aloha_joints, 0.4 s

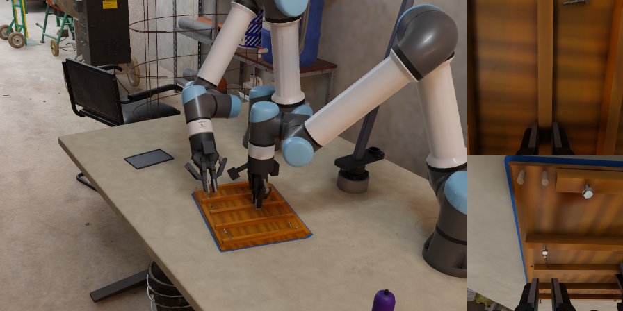R joints 3 11 136 159 55 -71, 473 -123 837, 12 59 -80, -98 21 0, 13. L joints 42 21 115 136 90 29, 362 -36 797, 1 -1 -100, -23 -97 1, 12. Camera 1157 989 1547, -51 -75 -43, -83 55 4
[0.739, 0.374, 2.000, 2.382, 1.573, 0.509, 0.14, 0.055, 0.194, 2.381, 2.773, 0.956, -1.237, 0.16]

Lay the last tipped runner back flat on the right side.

[0.720, 0.324, 1.991, 2.331, 1.539, 0.456, 0.00, 0.073, 0.112, 2.370, 2.705, 0.988, -1.233, 0.19]
